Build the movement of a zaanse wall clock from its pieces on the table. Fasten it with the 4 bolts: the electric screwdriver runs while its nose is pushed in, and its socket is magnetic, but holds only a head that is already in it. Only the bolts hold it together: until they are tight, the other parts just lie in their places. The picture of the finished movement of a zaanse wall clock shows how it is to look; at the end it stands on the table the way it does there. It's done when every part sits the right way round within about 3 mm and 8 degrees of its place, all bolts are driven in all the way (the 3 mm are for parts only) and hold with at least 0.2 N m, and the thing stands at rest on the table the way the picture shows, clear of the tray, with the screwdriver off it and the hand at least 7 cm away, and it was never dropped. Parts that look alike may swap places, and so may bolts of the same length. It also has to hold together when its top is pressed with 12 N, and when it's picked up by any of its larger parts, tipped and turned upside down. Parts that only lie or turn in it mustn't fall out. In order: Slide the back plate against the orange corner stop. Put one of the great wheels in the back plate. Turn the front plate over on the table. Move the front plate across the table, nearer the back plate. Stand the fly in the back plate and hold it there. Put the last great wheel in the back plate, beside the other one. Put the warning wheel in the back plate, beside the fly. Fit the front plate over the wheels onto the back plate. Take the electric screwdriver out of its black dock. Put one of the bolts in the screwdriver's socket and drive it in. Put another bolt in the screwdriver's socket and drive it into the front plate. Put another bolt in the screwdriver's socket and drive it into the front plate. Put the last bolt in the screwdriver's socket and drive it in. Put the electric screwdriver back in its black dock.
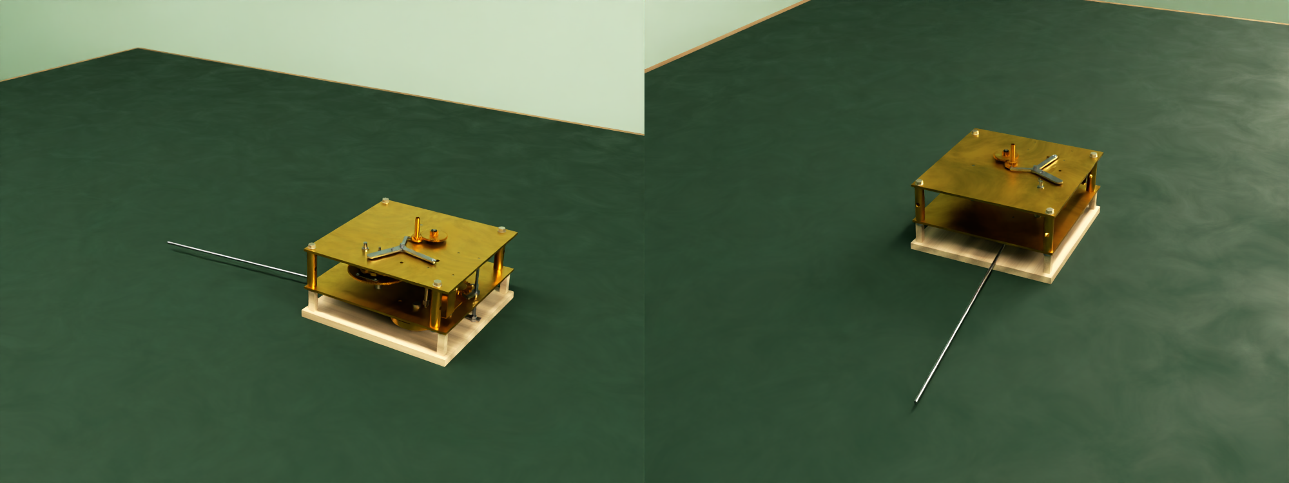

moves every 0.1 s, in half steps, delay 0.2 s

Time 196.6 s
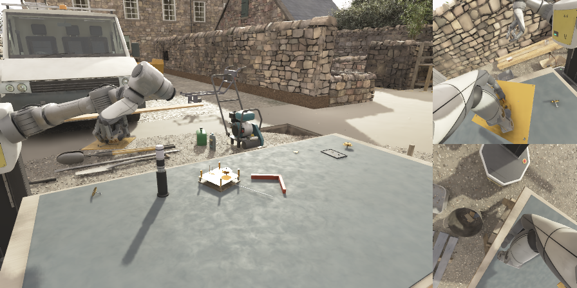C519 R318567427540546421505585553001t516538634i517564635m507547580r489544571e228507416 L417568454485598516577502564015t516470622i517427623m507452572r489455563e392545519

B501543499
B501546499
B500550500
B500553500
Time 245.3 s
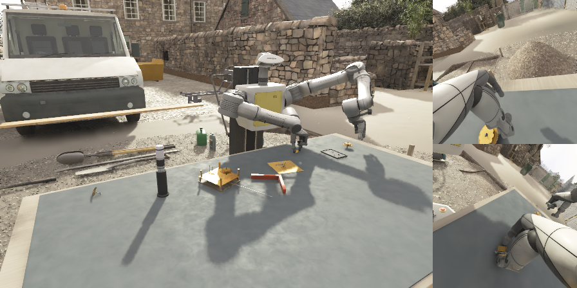C519 R615632603499600497583502556014t515530634i517573635m507547580r489544571e516560559 L710620614524596484439501420026t515478622i517420624m507453580r489456571e712533668

Rt500507498m500500497r500500497
Rt499502500m500500497r500500497
Rt499502500i500498500m500500497r500500497
Rt499503499i500497499m500500497r500501497
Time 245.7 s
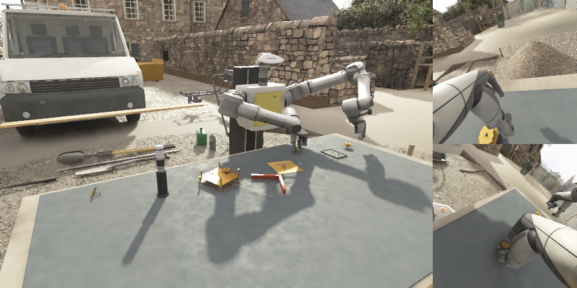C519 R615632602499600497583503556000t517539632i518563633m507547576r489544567e517560559 L710620614524596484439501420026t515478622i517420624m507453580r489456571e712533668

Rt500505499i501495499m500500497r500501497
Rt500505499i501495499m500500497r500501497
Rt499504499m500500497
Rt499503499i500497499m500500497r500501498
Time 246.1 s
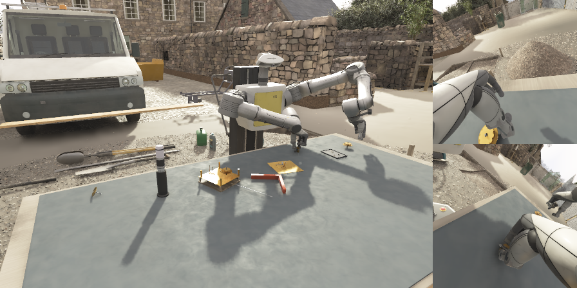C519 R615632602499600497583503556000t517542632i518559633m507547572r489545563e517560559 L710620614524596484439501420026t515478622i517420624m507453580r489456571e712533668

Rt499504499i500497499m500501498
Rt499503499r500502499
Rt499503499
R499496502t499503499i500497499m499501499
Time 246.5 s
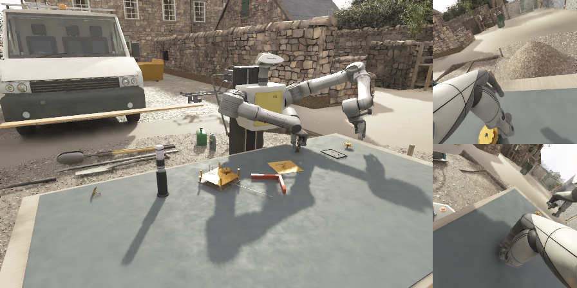C519 R615632602499600497583503556000t518543632i518558633m507548568r489546561e517560559 L710620614524596484439501420026t515478622i517420624m507453580r489456571e712533668

Rt499503499
Rt499503499
Rt499504499
Rt499504499
Rt499504499
Rt499504499i500496499
